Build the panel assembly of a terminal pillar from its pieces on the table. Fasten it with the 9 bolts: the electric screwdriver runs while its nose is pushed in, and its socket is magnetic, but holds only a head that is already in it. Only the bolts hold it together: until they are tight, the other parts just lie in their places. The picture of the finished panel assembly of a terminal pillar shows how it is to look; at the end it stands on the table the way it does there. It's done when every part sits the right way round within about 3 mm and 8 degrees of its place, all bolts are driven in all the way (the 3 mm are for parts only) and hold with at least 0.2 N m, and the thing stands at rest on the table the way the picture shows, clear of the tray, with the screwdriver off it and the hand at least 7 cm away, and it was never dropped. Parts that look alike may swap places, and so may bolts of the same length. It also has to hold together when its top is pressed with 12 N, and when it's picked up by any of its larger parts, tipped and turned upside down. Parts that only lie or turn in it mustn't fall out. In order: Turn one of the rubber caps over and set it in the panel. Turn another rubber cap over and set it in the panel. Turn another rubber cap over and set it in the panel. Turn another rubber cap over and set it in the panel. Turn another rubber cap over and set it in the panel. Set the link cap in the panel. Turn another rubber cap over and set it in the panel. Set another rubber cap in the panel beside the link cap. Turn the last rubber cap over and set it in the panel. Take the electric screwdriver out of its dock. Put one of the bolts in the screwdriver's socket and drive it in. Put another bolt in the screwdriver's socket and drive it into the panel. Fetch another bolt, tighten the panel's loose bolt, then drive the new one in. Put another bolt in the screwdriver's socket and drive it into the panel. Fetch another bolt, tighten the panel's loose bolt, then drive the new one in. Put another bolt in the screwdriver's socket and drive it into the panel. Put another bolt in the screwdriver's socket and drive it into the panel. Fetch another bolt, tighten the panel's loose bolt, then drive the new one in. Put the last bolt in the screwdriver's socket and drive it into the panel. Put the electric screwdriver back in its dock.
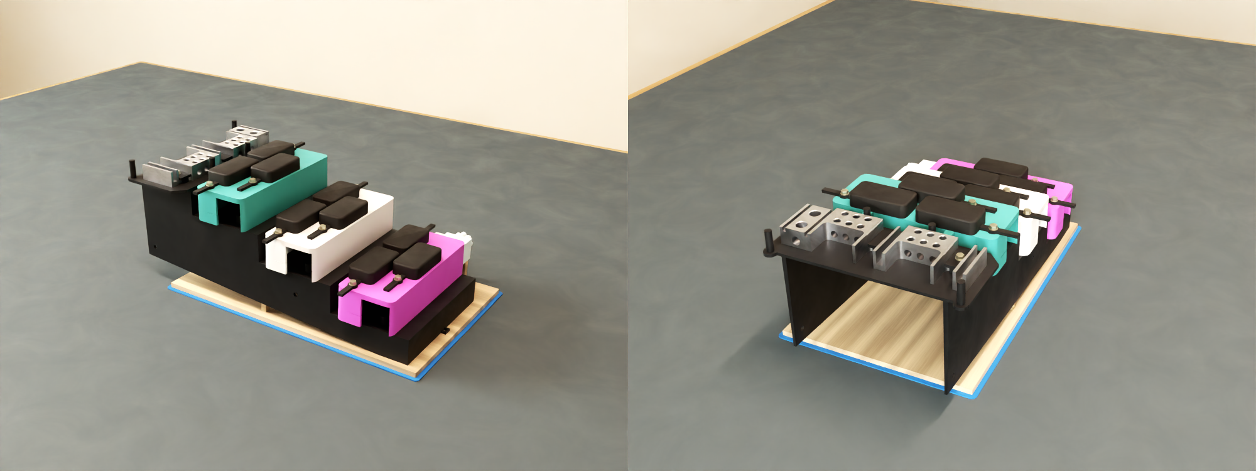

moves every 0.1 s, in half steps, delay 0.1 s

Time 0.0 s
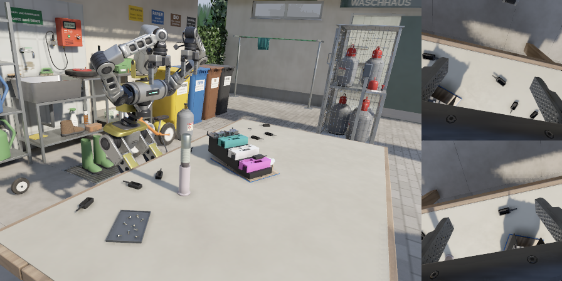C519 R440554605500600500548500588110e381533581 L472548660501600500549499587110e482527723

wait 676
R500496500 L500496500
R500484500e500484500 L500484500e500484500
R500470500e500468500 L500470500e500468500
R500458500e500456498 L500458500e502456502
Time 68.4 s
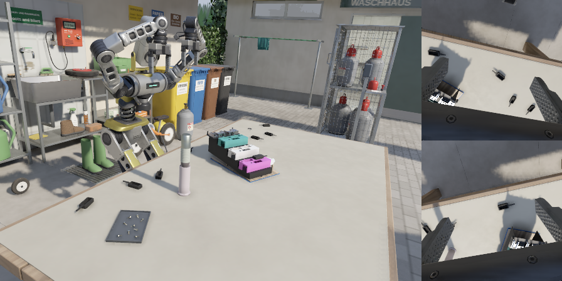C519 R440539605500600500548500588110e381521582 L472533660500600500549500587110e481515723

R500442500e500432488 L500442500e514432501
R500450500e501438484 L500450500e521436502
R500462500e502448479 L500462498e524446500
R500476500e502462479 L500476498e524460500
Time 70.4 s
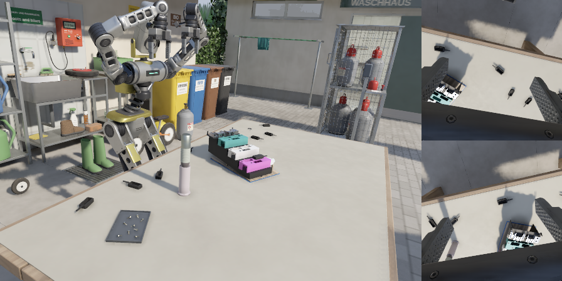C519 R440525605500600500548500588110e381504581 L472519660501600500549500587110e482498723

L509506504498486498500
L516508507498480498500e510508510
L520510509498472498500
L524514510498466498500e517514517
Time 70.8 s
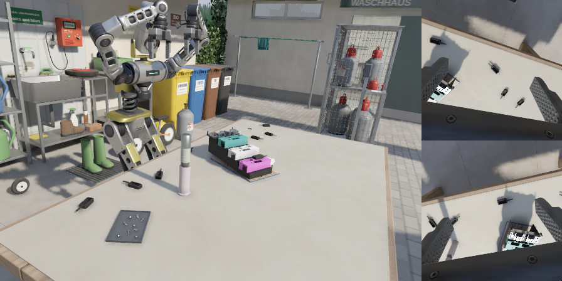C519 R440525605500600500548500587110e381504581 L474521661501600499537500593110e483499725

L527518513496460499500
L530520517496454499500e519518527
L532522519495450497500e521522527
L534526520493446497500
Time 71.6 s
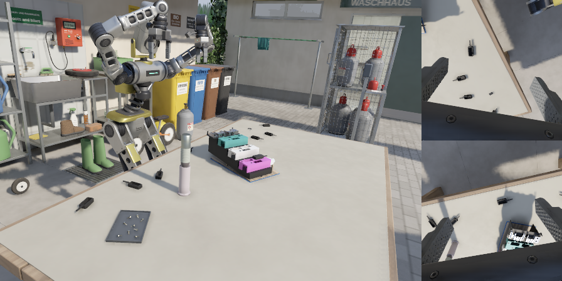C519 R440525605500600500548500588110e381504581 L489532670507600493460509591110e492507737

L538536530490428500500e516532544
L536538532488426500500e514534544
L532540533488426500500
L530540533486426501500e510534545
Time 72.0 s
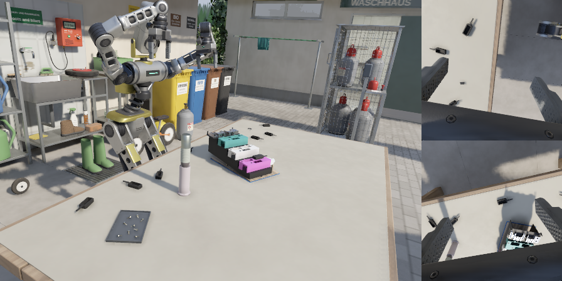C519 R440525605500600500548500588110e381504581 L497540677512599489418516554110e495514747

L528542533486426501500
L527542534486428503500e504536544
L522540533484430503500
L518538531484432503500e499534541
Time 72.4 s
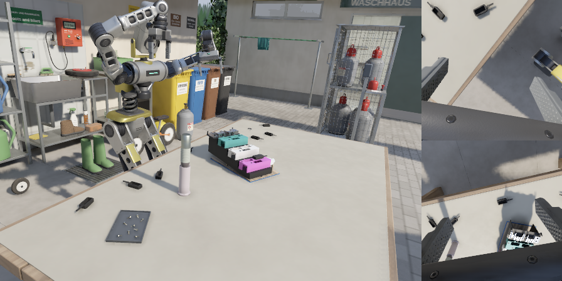C519 R440526605500600500548500587110e381504581 L503549684518598487402518501110e497522757

L516536532484436503500
L514534530484438503500
L511532528486442501500
L509530527486448503500e494528532
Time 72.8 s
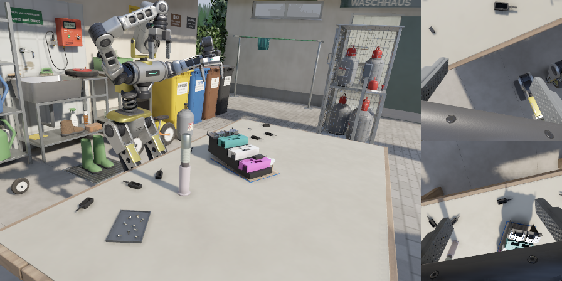C519 R440525605500600500548500588110e381504581 L506557691523596485413514452110e496528766

L506526523486452503500
L506524521488458502500
L504520520488464502500
L501518516490468502500
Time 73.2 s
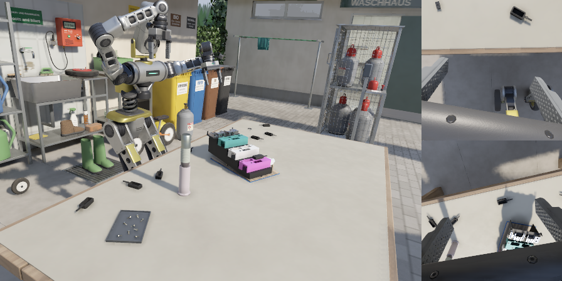C519 R440525605500600500548500588110e381504581 L508563696528595484435506424110e494533772

L500514512492474501500
L502510510494482501500
L501506508496488501500
L501504504498492500500
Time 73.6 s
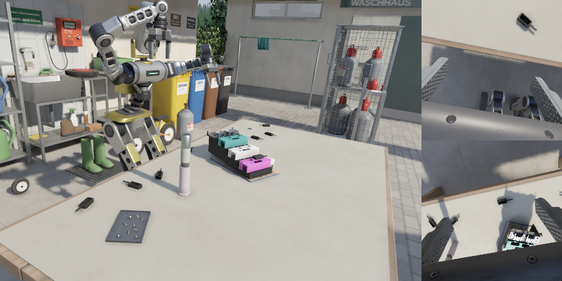C519 R440525605500600500548500588110e381504581 L508566699530594483449501414110e492536776

hold
L500500500
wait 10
R500502500500502500500
R502504498500508500500
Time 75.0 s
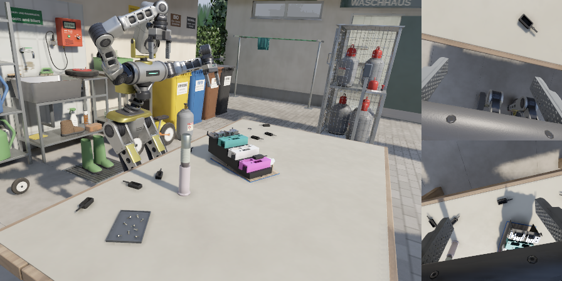C519 R440525605500600500549500587110e381504581 L508566699530594484451500413110e492536777

R503506495500514500500
R503510495500518498500e501506494
R503514495498524498500
R505516495498530498500e504512491
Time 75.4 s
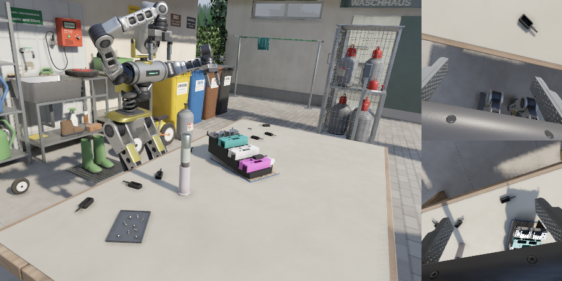C519 R441527604500600500558500581110e381505580 L508566699530594484451500413110e492536777

R507518495498534498500
R509522492499538496500e502514489
R506524491499542496500e501518486
R506524491499546496500
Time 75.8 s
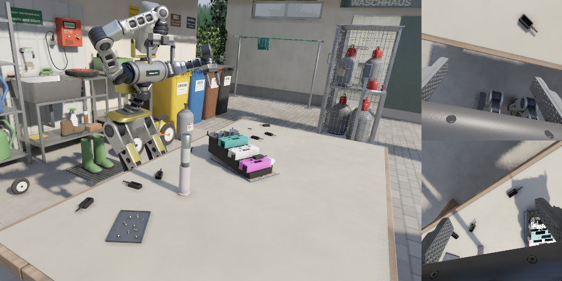C519 R442532603502600498578500562110e382507579 L508566699530594484451500413110e492536777

R508526490499550496500e502520487
R508528490499554494500
R508530490499558494500e501524486
R508530490501560492500
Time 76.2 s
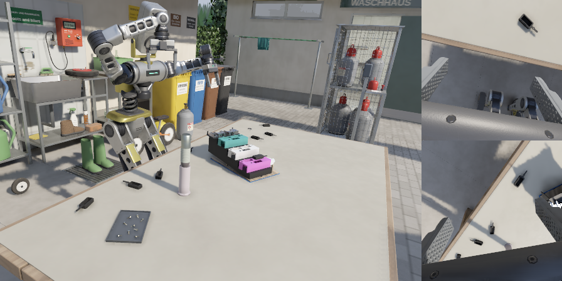C519 R444538600504600496596497527110e382511576 L508566699530594484451500413110e492536777

R508532490501562492500e497526486
R506532491500564490500e499528486
R506532491502566489500
R507530493504566489500e496526487
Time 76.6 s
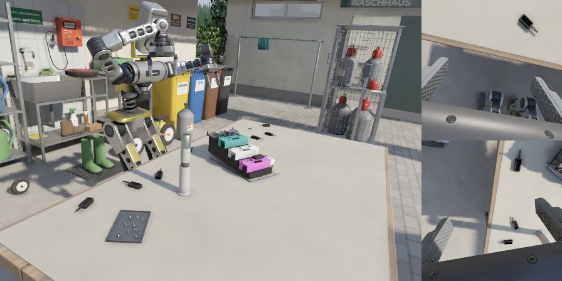C519 R446545598508599493597490479110e382517573 L508566699530594484451500413110e492536777

R507530493504568487500
R506532491504568487500e496528489
R505530493506566487500
R505528493508564486500e494526489
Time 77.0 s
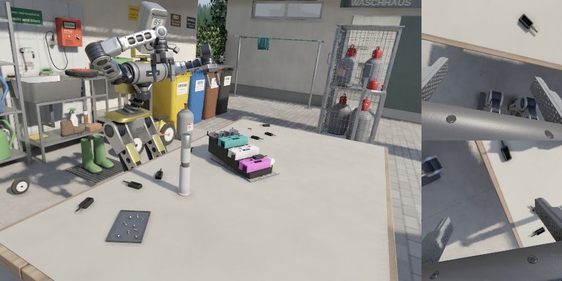C519 R447552597513599490573484434110e381522570 L508566699530594484451500413110e492536777

R503526493508564486500
R503526493508562486500e492524491
R503524495507560484500
R503524495509556484500e493522493
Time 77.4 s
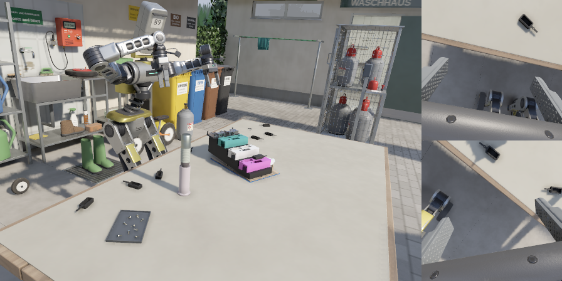C519 R448558595519598488532483407110e379528568 L508566699530594484451500413110e492536777

R502520498510552486500
R502518498510550488500
R502516498508546488500e493518497
R502516498508542488500
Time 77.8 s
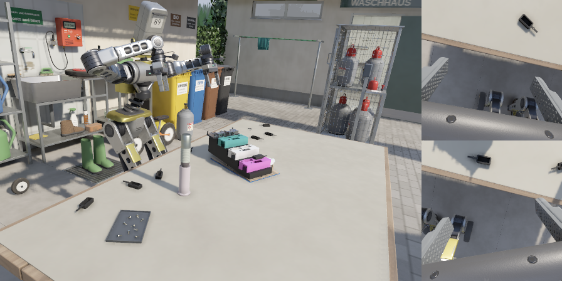C519 R449562594524596486491488401110e377531567 L508566699530594484451500413110e492536777

R502514498508538488500
R500510498508532490500
R500510498506528491500e495514495
R500508498505522493500
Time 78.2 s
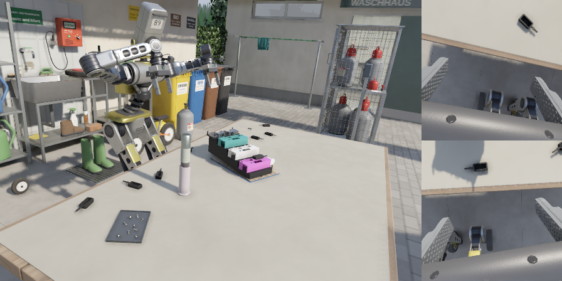C519 R449565594527595485464496407110e375534567 L508566699530594484451500413110e492536776

R500506500503518495500
R500504500503514495500
hold
R500502500502502500500
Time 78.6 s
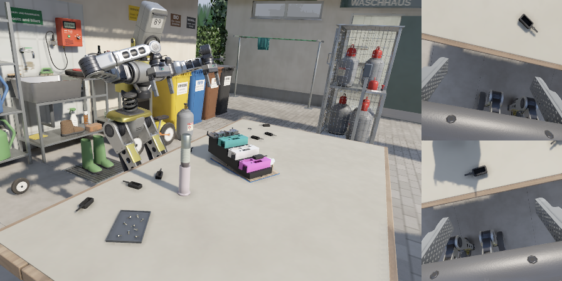C519 R449566594529594484452500412110e375536566 L508566699530594484451500413110e492536777

hold
R500500500500500500500
hold
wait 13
R498500498 L500500498 B501500496
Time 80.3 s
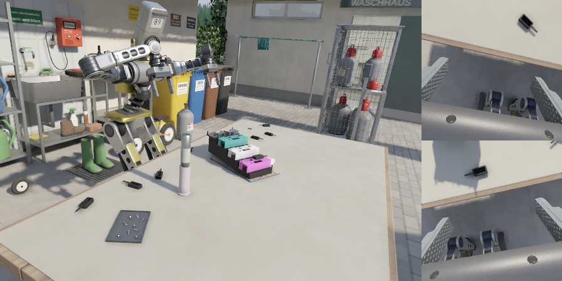C519 R449566594529594484452500412110e375536566 L508566699530594484451500413110e492536777

R491500494500504500500 L500500490500504500500 B506500483
R475500486500508500500 L501500471500508500500 B511500466
R462502479500510500500 L502502453500510500500 B516499450
R456502480500512500500 L497500448500512500500 B520499441
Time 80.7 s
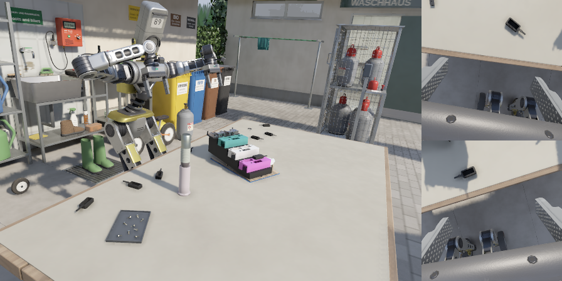C519 R440566587527594481442500418110e368537566 L511566685528594480442500419110e499535768

R461500487500512500500 L494500458500510500500 B521499437
R477500494 L496500476500508500500 B520499439
R492500499 B517499446
R511500502500498500500 L502500510500496500500 B513499459
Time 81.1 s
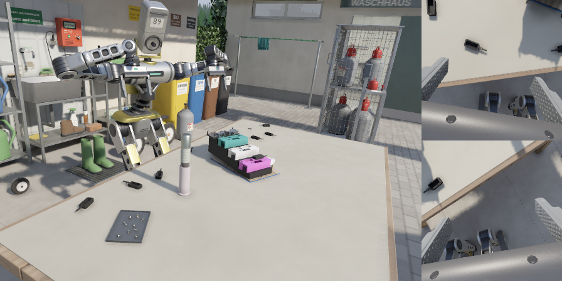C519 R420566573522594474424500435110e344539570 L512566651522594474423500436110e520534734

R529498505500492500500 L509500529500492500500 B508500476
R544498508500488500500 L515500546498488500500 B506500492
R550500509500488500500 L515500550498488500500 B513500500
R540502505500490502500 L513500536500490500500 B528500501
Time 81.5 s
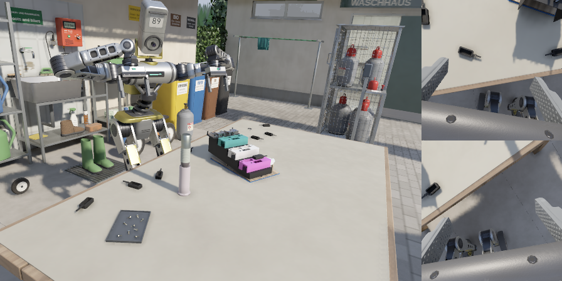C519 R422566571522594474424500435110e342538570 L515566648522594473424500436110e526535726

R524502498 L509502515 B541500499
R509502496500498500500 L505502503 B543500499
R502500500 B535500499
L499498504 B520500500
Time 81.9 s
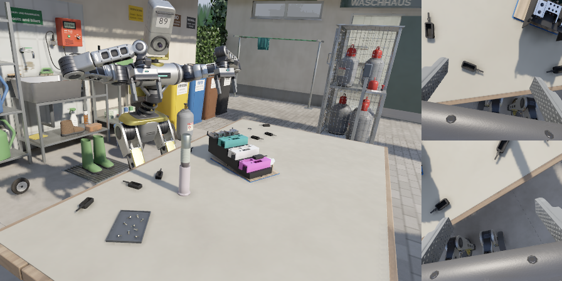C519 R438566558522594475426500433110e358537557 L527566639523594475426500433110e536536720

R501498504 L499498506500498500500 B510500505
R511498506500496500500 L503498516500496500500 B514500519
R530500507500492500500 L507500529500492500500 B528501536
R548504505500488500500 L513504540500488500500 B542502550
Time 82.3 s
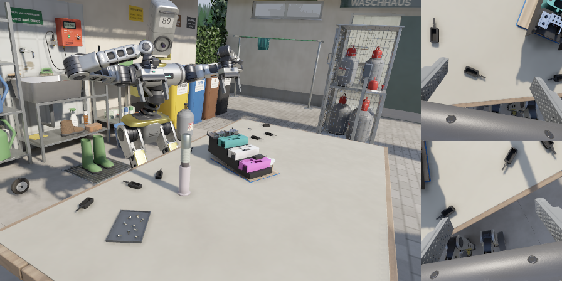C519 R449566555524594477430500428110e367536550 L533565641525594476430500429110e540536718

R550502509500488500500 L512504545500488500500 B551503559
R537500512500490500500 L505502538500490500500 B554503563
R522500510500494500500 L500500522 B551503560
R505500503 L499500504 B543502552
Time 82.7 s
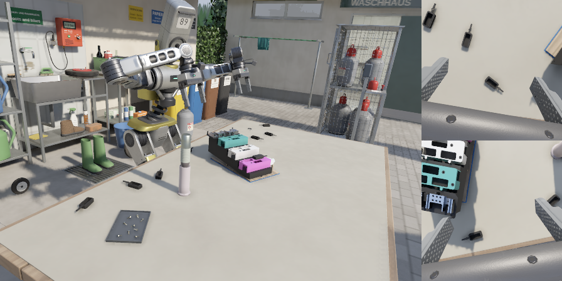C519 R494566551529594484451500413110e412535528 L554566656530594483451500413110e541539731

R485498495500504500500 L500498488500502500500 B532501538
R469498485500508500500 L501498469500508500500 B517500521
R457498477500512498500 L502498455502512500500
R455498478500512498500 L500498455502512500500
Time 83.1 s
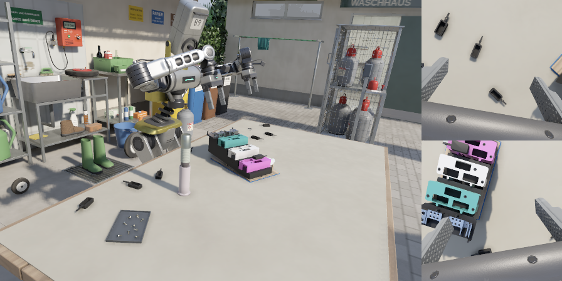C519 R511566548530594486457500410110e438536518 L564566656531594485456500410110e544538734

R467498484500510500500 L500500465500510500500
R484500491 L505502481
R495500497500502500500 L502500491
hold
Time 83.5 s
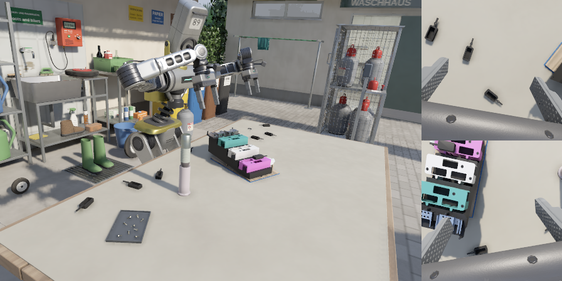C519 R503566545529594484451500413110e430537518 L563566650530594484451500413110e548537727

hold
hold
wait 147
L495504497500502500500
L486508492502506500500
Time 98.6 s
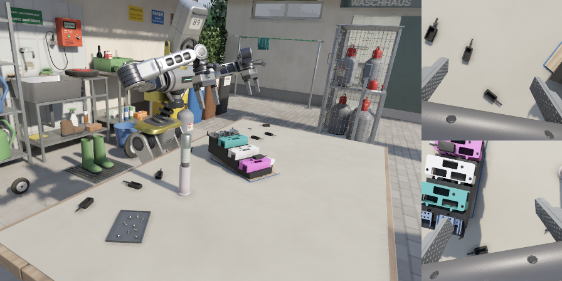C519 R504566545529594484451500413110e430537517 L563566650530594484451500413110e548537727

L474516482504512501494
L462526470505518503500
L448534459505524503495
L434538451507530503500
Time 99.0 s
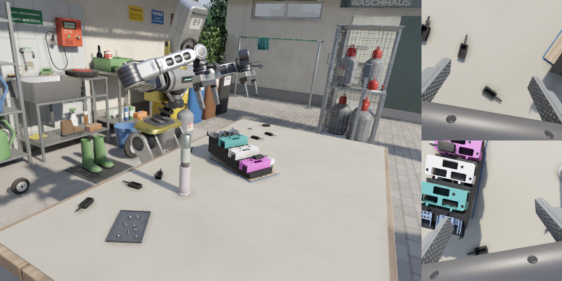C519 R504566545529594484451500413110e430537517 L558569646527595483443502418104e550537724

L427540448507534503494
L429538446507536503500
L433536447505534505494e522494431
L436538449505534505500
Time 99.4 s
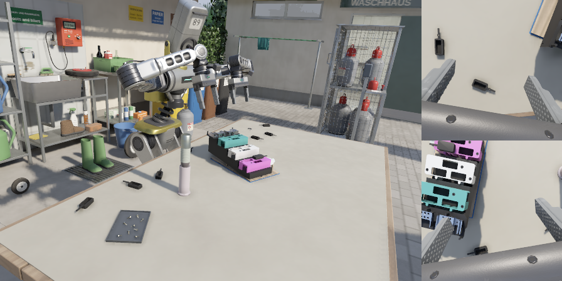C519 R504566545529594484451500413110e430537517 L543578634521596482425505434093e556536711

L434540449505536503494
L431540446503536504500
L429542446503534504494
L429544448502534502500
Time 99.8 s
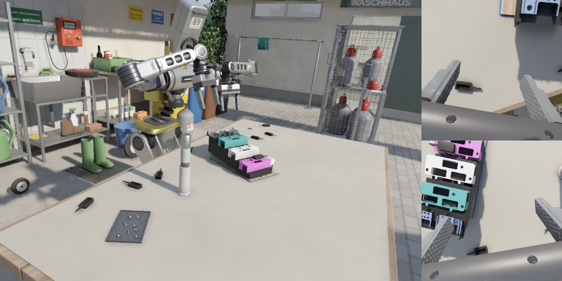C519 R504566545529594484451500413110e430537517 L528587622513597481410504457081e560537693

L427542448500536502494
L427540448499536504500e489516417
L429538446499534504494
L429538446498536502500
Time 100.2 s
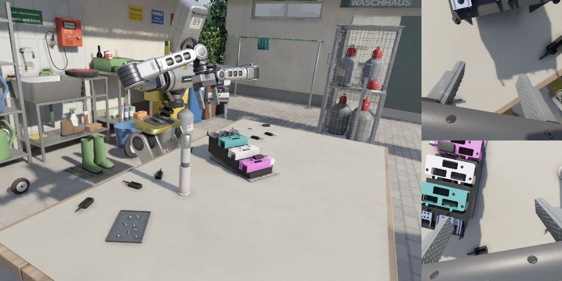C519 R504566545529594484451500413110e430537517 L512596611506598480402503483069e559541673

L429540448498536502495
L428542450498534502500
L427544448496534503494
L427542448496536503500
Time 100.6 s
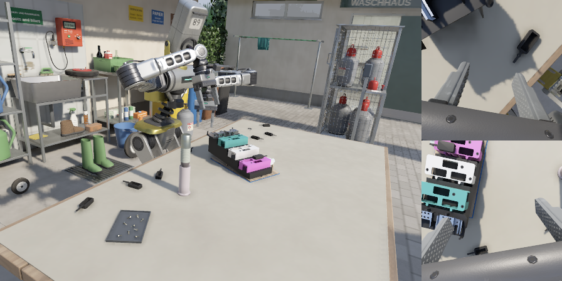C519 R504566545529594484451500413110e430537517 L496605599499598479400501509058e554547655

L434542451496534503495
L443546456496530501500
L455546464496524501500
L469540475496516501500
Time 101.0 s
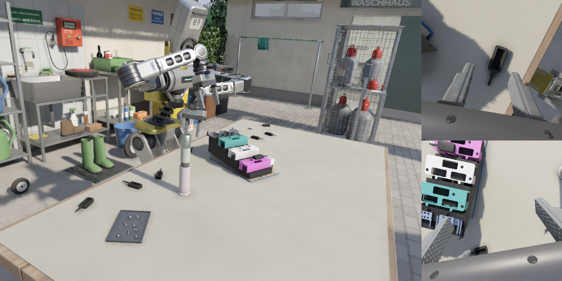C519 R504566545529594484451500413110e430537517 L482615588492597478406501534047e545554641

L481532485496510503500
L493524493
L498514498500500500503
hold
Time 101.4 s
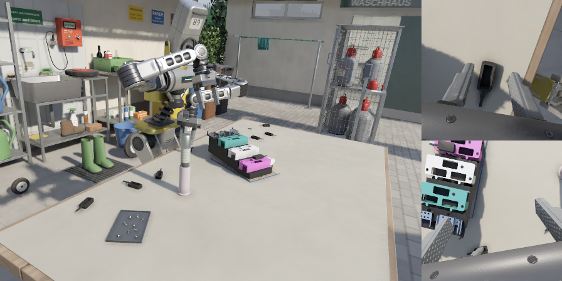C519 R504566545529594484451500413110e430537517 L477623584489597477410500543047e541558637

L500500500500500500495
L502500500
hold
L500500500500500500505
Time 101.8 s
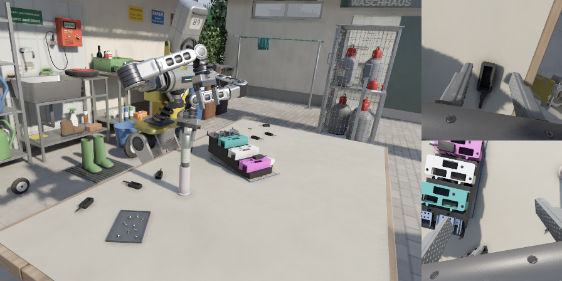C519 R504566545529594484451500413110e430537517 L477623584490597477410500543050e541559637

hold
hold
hold
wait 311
L503500504500496500500
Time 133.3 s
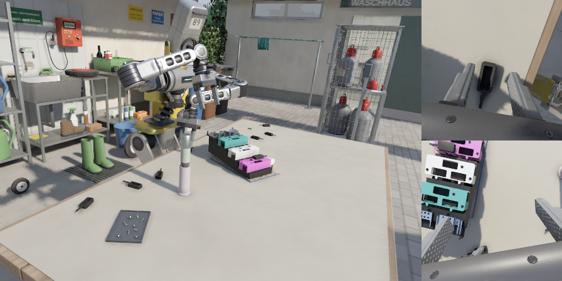C519 R504566545529594484451500413110e430537517 L477623584490597477410500543045e541559637

L508500509500490502500
L516498519503480506500
L524498530506470509500
L534498543506460511500
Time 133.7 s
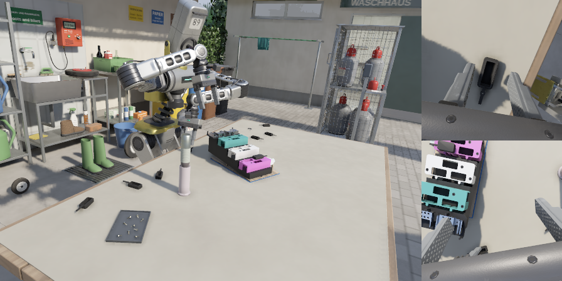C519 R504566545529594484451500413110e430537517 L478623586490597477406498535045e543559639

L540498554506452513500
L543498557509448515500e541504566
L545496555511448514500
L544494551511448514500
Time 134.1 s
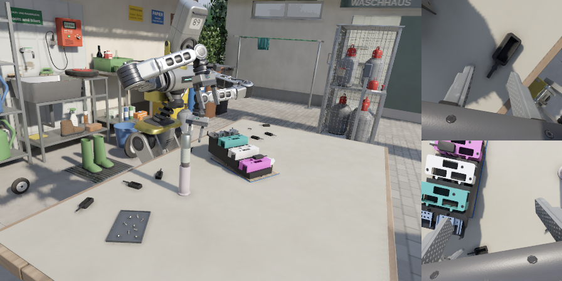C519 R504566545529594484451500413110e430537517 L487623597488597478401488501045e551561652

L542492551511448514500
L540494552510446512500
L542496553510446512500
L542496553510448512500
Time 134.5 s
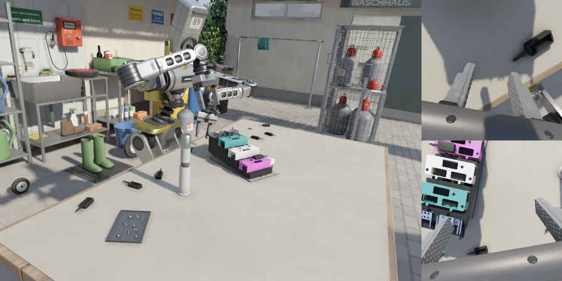C519 R504566545529594484451500413110e430537517 L496621609486597480411479460045e558562668

L544494553510448512500
L544494553513448514500e509492584
L544496553513448514500
L544494551512446512500
